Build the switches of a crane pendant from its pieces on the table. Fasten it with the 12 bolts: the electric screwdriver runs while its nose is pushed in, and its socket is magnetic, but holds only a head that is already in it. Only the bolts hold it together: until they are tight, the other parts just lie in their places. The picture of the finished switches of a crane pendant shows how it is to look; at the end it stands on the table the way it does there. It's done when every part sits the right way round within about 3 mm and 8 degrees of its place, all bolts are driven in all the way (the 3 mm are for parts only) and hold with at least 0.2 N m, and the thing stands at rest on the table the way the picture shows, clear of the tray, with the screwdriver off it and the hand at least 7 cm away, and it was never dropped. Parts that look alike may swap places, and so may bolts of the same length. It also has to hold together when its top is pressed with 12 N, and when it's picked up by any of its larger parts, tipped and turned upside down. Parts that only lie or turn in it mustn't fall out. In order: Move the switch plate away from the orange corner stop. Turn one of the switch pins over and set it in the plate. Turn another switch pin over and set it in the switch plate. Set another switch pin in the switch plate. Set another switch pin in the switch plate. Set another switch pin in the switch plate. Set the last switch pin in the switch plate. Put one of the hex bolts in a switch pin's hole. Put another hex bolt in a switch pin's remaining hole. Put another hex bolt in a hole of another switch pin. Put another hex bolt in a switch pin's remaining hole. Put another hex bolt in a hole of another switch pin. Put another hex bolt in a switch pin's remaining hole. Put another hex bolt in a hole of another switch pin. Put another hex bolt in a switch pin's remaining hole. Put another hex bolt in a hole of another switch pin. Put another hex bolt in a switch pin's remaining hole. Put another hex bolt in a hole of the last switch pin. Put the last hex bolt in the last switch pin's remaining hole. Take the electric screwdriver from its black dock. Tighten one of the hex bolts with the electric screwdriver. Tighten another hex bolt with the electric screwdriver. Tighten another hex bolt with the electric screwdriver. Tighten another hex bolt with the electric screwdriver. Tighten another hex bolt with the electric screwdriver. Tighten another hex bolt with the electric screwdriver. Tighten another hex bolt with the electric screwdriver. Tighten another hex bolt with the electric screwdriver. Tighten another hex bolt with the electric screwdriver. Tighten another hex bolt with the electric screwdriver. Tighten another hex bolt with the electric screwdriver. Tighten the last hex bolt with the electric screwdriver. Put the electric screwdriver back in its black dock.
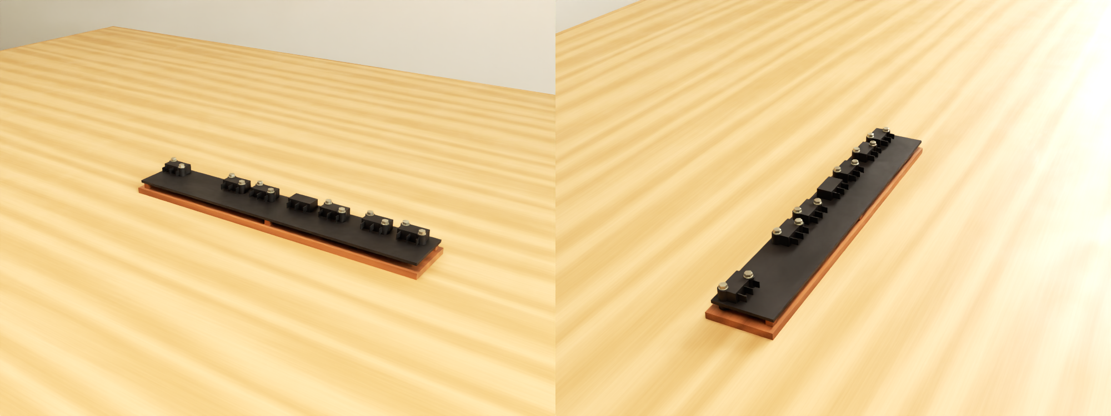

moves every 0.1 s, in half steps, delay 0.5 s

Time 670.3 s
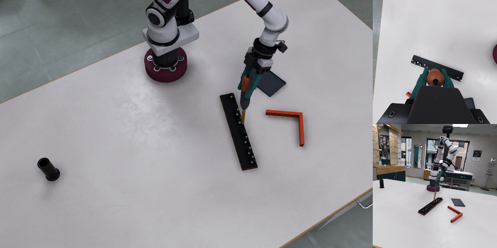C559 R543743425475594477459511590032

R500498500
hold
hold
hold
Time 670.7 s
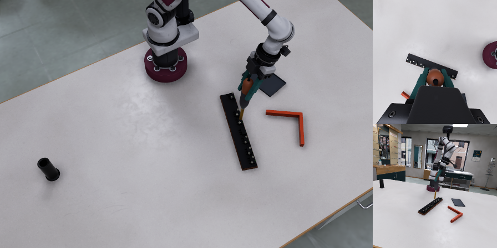C559 R543742423473595486458501591032

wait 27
R500502500
R500520502
R500532502
R500526502
R500512502
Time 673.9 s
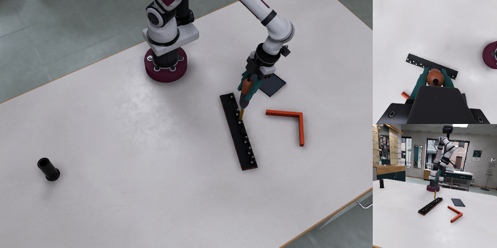C559 R543742423474595486458502591032

R500506502
hold
R500500500
R500502500
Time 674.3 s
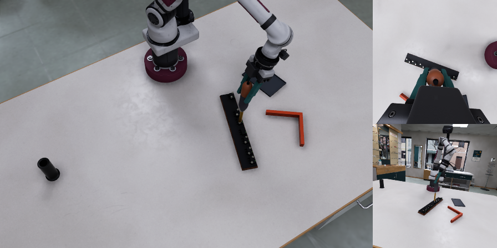C559 R543747424473595486458501591032

R500504500
R500504500
R500504500
hold
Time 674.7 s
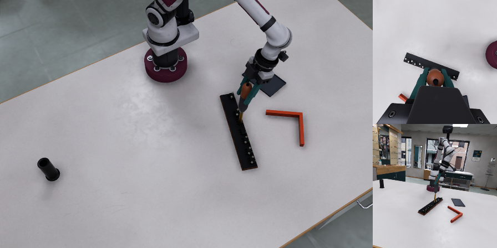C559 R543748424473595486458502591032

R500504500
hold
R498506500
hold
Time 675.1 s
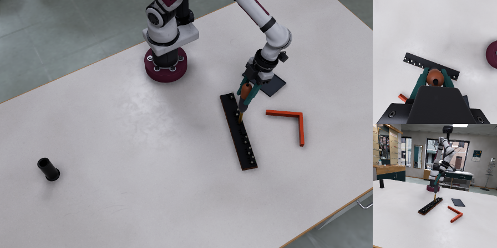C559 R543749424474595486458501591032

R500504500
R500504500
hold
hold
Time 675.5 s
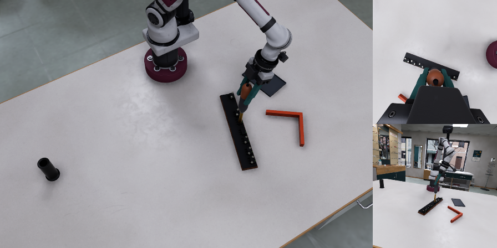C559 R543749424474595486458502591032

R498506500
hold
R500504500
hold
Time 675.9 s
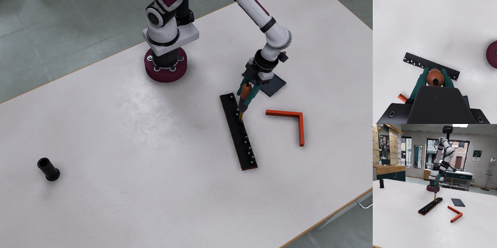C559 R543750424474595486458502591032

hold
R498506500
hold
hold
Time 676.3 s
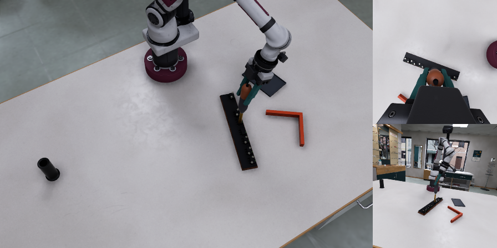C559 R543750424473595486458502591032

hold
hold
hold
hold
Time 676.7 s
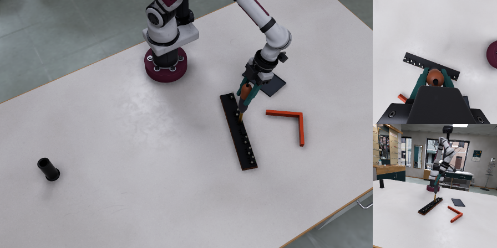C559 R543750424474595486458502591032

hold
hold
hold
hold
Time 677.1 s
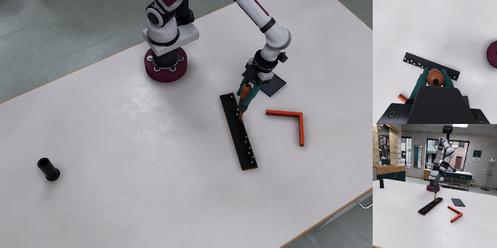C559 R543750424474595486458502591032

R500506500
R500508500
hold
R498508500
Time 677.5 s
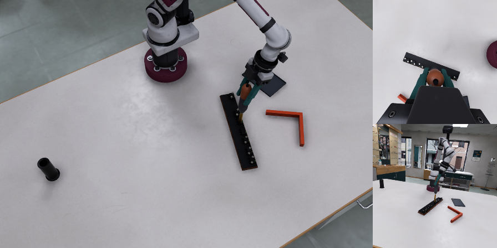C559 R543750424474595486458502591032

hold
hold
hold
R500508500
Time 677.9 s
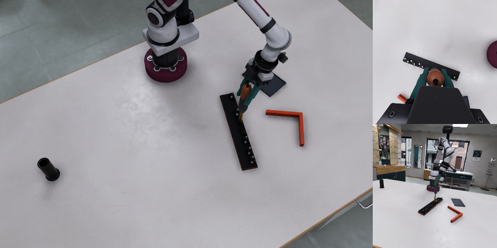C559 R543750424473595486458501591032

hold
hold
hold
R498508500
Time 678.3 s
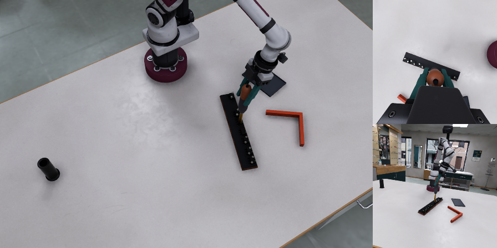C559 R543751424474595486458502591032

hold
hold
hold
R498508500
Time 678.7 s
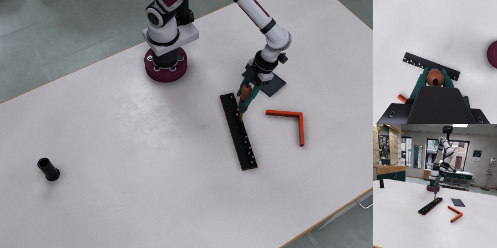C559 R543751424473595486458501591032

hold
hold
hold
R498508500
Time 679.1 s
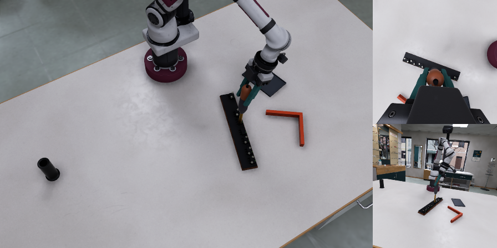C559 R543751424474595486458502591032

hold
hold
R500508500
hold
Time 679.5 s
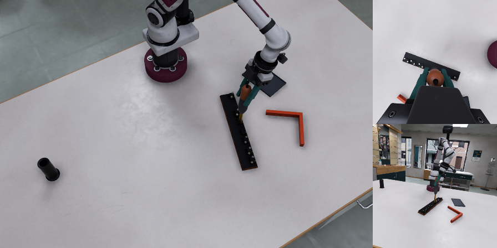C559 R543751424474595486458502591032

R498508500
hold
hold
R498508500
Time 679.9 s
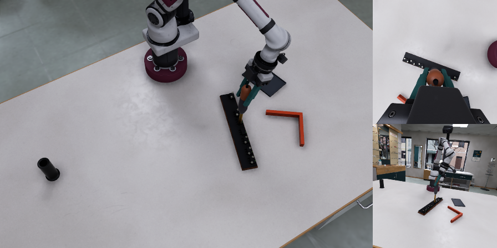C559 R543751424474595486458502591032

hold
hold
R500508500
R500510500
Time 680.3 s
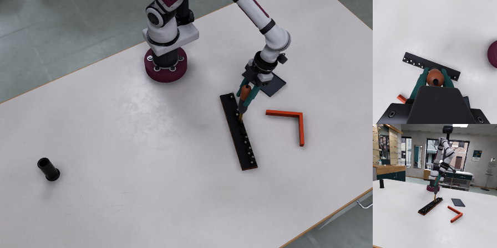C559 R543751424474595486458502591032

hold
R498508500
hold
hold
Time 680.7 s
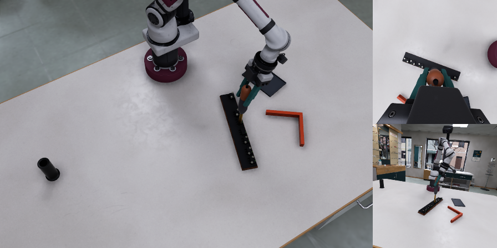C559 R543752424473595486458502591032

hold
hold
hold
hold
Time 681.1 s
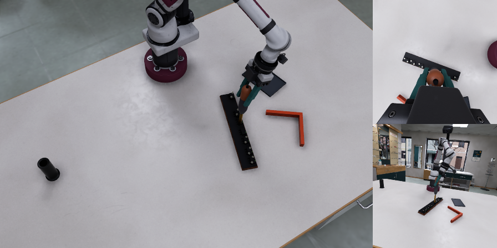C559 R543752424473595486458502591032

R498510500
hold
hold
hold
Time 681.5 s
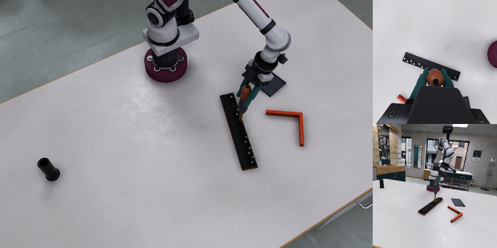C559 R543752424473595486458502591032

hold
hold
hold
hold
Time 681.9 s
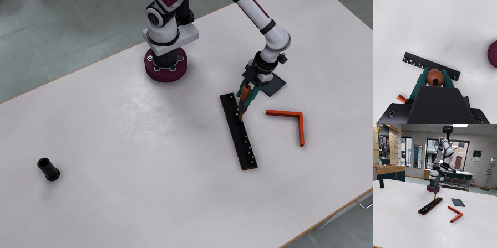C559 R543752424473595486458502591032

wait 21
R498508500
R498504502
R499498504498500500500
R497496513492500500500
R495496522487500497500
R492500530483500496500
R493502534481500496500
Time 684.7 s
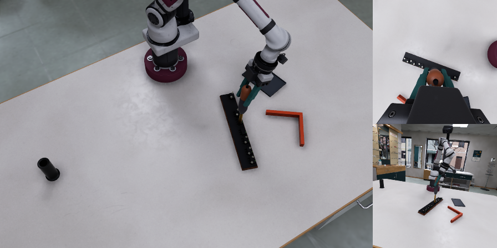C559 R543751424474595486458502591032

R494504536481502498500
R494506536483502498500
R492506539481500496500
R493508541485500495500
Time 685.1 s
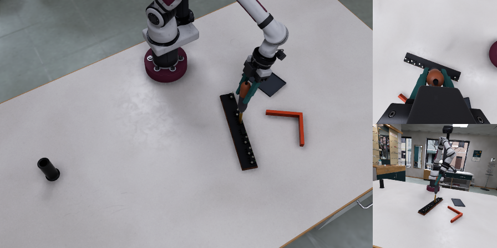C559 R542751427476594478458510590032

R494508538485502495500
R495510532483502498500
R497510525487502499500
R496508521489502498500
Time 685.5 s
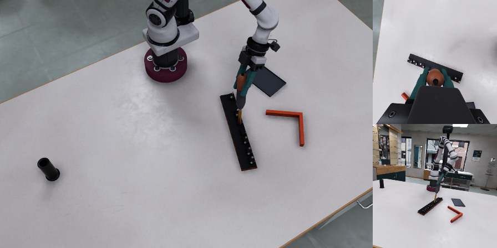C559 R541752434478589460459529586032

R499502513
R499492504500500500500
R501476494506500501500
R503464487511500502500
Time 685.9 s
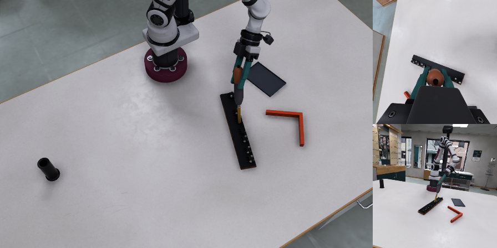C559 R540755441481583447460543581032

R507462478519500504500
R510462469528500506500
R514466460535500509500
R515472458537500508500
